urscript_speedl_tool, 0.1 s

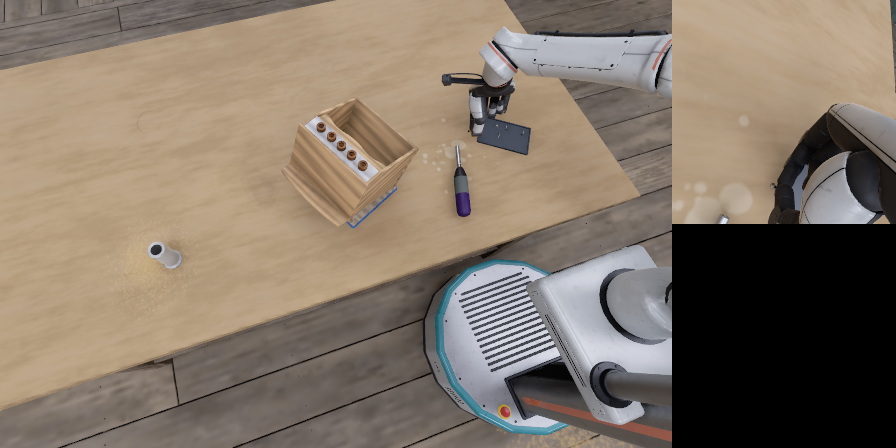R 420 811 589, 16 89 -43, 25 38 89, 0, tips 24 58 154, 27 74 156, 10 62 96, -14 58 86, -31 57 78. Base. Camera 838, 2 94 35, 100 -3 0

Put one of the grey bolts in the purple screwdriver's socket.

speedl(in_tool([0.033, -0.004, 0.000, 0.06, -0.30, -1.12]), a=5)
rq_move(255)
set_thumb([0.000, 0.000, 0.000])
set_index([0.000, 0.000, 0.000])
set_middle([0.000, 0.000, 0.000])
set_ring([0.000, 0.000, 0.000])
set_little([0.000, 0.000, 0.000])
set_base([0.000, 0.000, 0.00])
